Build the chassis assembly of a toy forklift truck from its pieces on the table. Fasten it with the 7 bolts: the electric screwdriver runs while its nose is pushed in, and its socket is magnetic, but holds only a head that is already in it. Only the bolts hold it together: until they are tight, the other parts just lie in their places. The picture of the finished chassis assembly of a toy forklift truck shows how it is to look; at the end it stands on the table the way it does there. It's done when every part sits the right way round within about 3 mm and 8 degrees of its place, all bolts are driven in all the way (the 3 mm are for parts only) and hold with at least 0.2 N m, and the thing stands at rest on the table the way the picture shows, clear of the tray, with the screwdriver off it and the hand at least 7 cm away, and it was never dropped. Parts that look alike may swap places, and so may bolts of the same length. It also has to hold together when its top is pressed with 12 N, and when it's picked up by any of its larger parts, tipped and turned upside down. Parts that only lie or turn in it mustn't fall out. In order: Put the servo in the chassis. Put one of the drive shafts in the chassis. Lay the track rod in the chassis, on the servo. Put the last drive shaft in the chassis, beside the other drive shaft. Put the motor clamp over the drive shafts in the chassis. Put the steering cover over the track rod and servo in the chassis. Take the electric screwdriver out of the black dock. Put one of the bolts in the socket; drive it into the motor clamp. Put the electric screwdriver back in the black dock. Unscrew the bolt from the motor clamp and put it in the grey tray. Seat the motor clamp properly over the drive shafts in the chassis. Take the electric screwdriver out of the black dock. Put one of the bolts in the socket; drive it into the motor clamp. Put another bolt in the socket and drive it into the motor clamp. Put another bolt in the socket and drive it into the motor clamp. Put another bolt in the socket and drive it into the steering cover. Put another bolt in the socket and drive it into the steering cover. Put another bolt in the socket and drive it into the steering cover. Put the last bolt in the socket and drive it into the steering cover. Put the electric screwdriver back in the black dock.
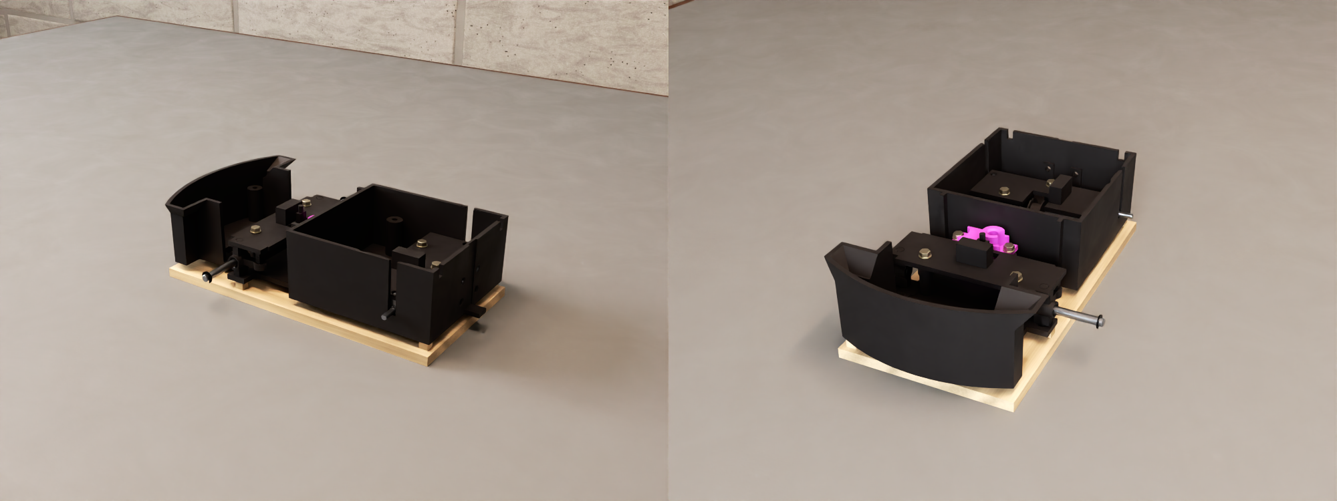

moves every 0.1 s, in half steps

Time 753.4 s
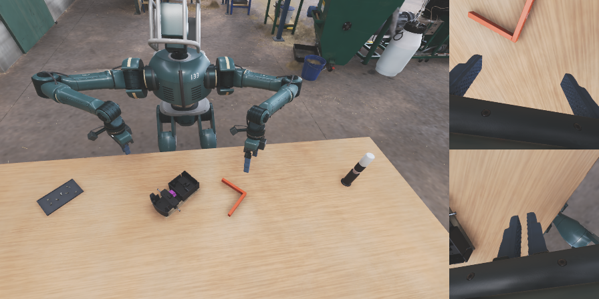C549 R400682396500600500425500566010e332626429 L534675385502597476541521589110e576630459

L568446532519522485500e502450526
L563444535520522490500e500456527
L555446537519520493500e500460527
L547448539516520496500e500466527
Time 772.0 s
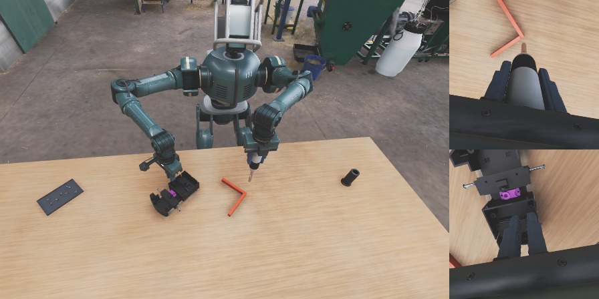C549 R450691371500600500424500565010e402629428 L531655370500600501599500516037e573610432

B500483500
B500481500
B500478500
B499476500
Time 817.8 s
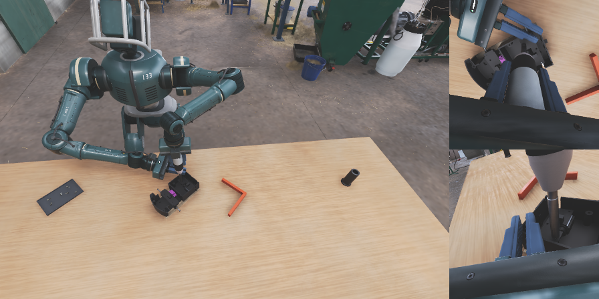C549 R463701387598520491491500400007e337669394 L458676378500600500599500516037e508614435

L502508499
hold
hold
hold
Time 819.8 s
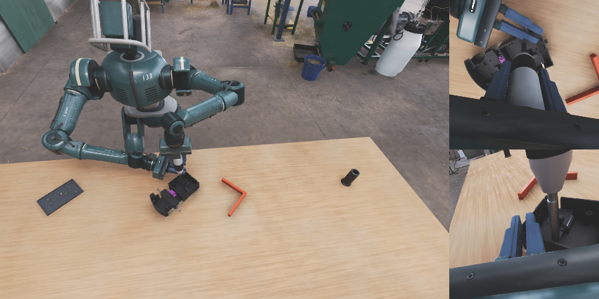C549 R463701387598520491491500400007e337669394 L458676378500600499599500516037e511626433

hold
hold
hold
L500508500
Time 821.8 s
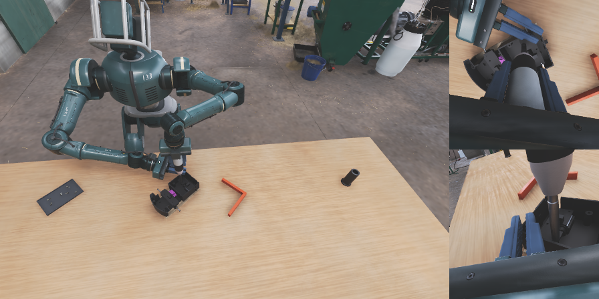C549 R463701387598520491491500400007e337669394 L458677378500600500599500516037e510626433

hold
L500504500
L500500500
L500496500
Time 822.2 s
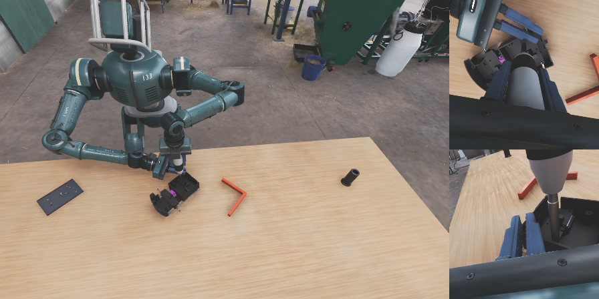C549 R463701387598520491491500400007e337669394 L458676378500600500599500516037e510626433

L500494500
L500490500
L502484499
L502478499
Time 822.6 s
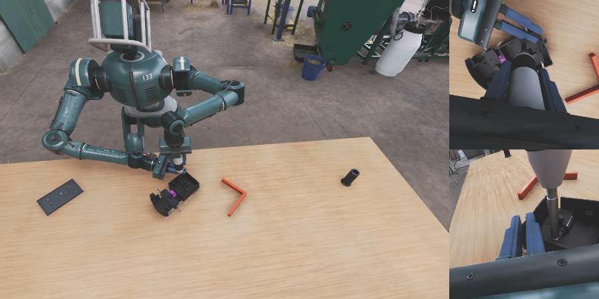C549 R463701387598520491491500400007e337669394 L458674378500600500599500516037e510626433

L500480500
L500484500
L499490498
hold
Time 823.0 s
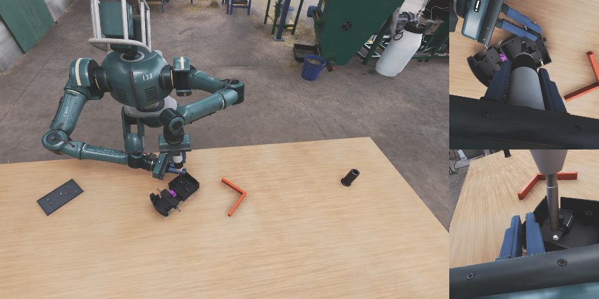C549 R463701387598520491491500400007e337669394 L458672378500600500599500516037e510624433

hold
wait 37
R497506499 L500496500
R488500499 L500484500
R473490500 L500468500
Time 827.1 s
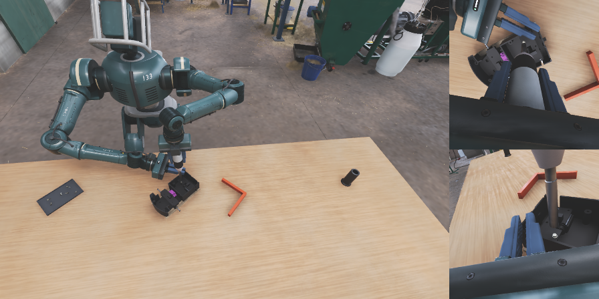C549 R461700387597521491491500400007e336668394 L458670378500600500599500516037e510624433

R452484498496500509500 L500448500
R433486492490498516500 L494434497
R423496486487494523500 L468444481
R418506481483492529500 L439466460e439472457
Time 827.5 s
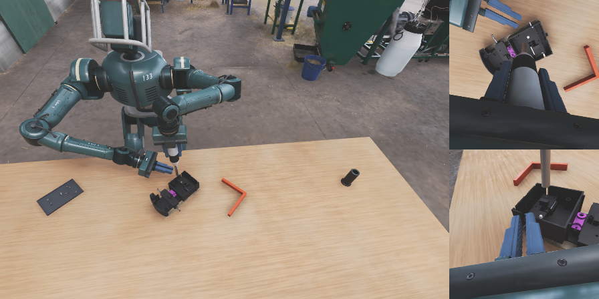C549 R446698385594533491494492401007e327653391 L454659375500600500599500516037e506619431

R416512476483492532500 L420486449
R413512475483490533500 L413496446
R415512479485488532500 L412502444
R413512480485488532500 L412502444
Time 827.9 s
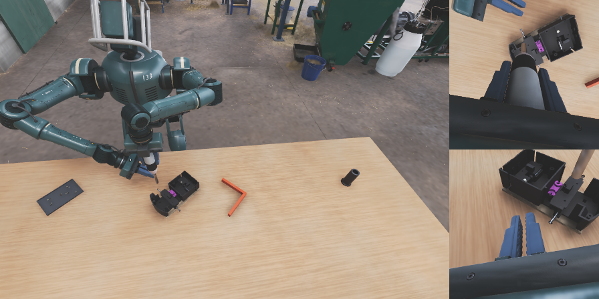C549 R430701381586551493503481402007e319633393 L437658365500600501599500516037e488617419

R414512481485488532500 L417500448
R414508481485486532500 L423498452
R414508481486486534500 L440498463
R414510481488484533505e494438523 L462498475
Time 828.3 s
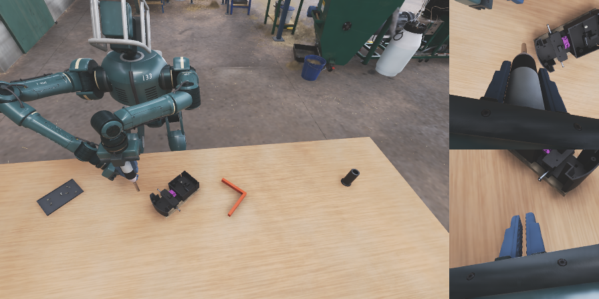C549 R409703376570571494520472406007e315618398 L420658355500600500599500516037e468617412

R417512482488482533500 L484498486
R417512480490482532500
R416510481490482532497e482478518
R413506480490482532500e471490517
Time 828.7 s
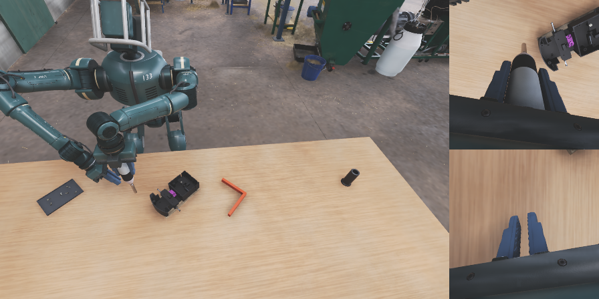C549 R390705373552585496538472412008e312610402 L419658353500600500599500516037e464618412

R412506478491482531500e468498517
R413508480493482531500e473502514
R413506480494480532500e475502513
R413502480496480531500e474508511
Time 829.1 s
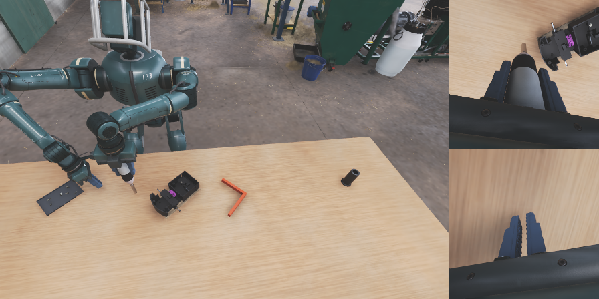C549 R371706368532595497556479420008e306610406 L419658353500600500599500516037e465617412

R411504481498478530500e472516510
R412508482498478530500e471522508
R415506483498480530500e474526507
R421502482500482530500e478526505
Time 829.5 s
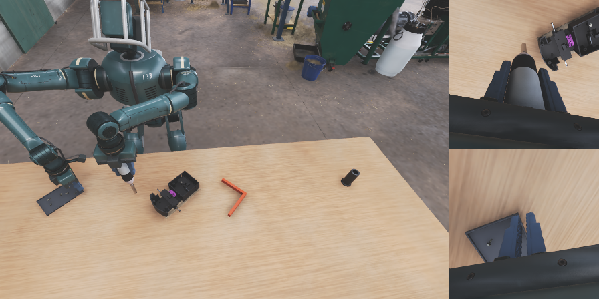C549 R352707364511599500571492430008e299614408 L419658353500600500599500516037e465617412

R436502486501484524500e481526503
R454504490499488516500e485522501
R477504494500494509500
R492500497
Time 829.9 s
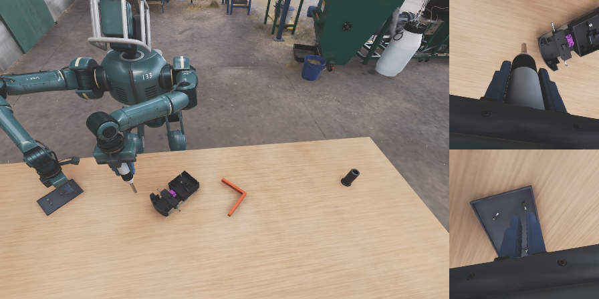C549 R344708363500600501576500435008e296619409 L419658353500600500599500516037e465617412

hold
hold
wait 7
R500502500
R500514500e495518498
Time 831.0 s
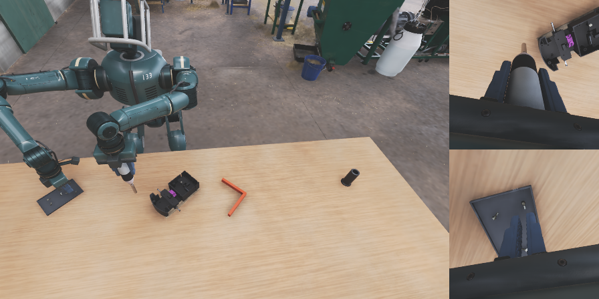C549 R344708362500600501576500435008e296619409 L419658353500600500599500516037e465617412

R500528500e491534496
R498532501500500500500e489536497
R498528501e490532498
R499524503
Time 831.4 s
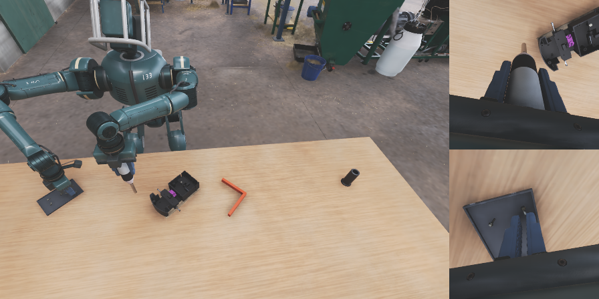C549 R344713362500600501577500436008e294626408 L419658353500600500599500516037e465617412

R500518500e496520500
hold
R500502500
hold
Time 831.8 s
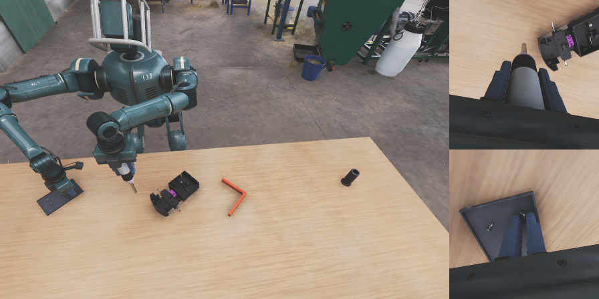C549 R344716362500600500576500436008e294628408 L419658354500600500599500516037e464618412

hold
hold
R500502500500500500492
hold
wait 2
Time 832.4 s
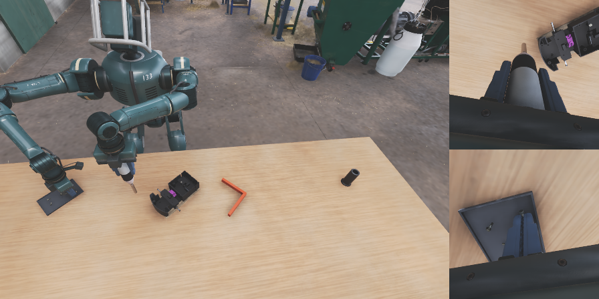C549 R344716362500600500576500436001e294628408 L419658353500600500599500516037e464618412

hold
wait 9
R498500501
R503488501501500497500e493506504
R512474498502502495500e489510506
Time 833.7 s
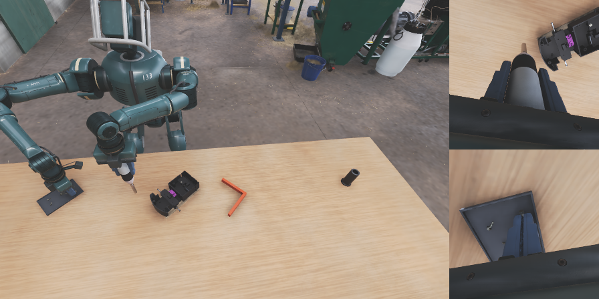C549 R345714362501600501576499435001e293629408 L419658353500600500599500516037e465617412

R534474496505506484500
R555480494511510474500
R563486492514514470500
R565490491513514469500
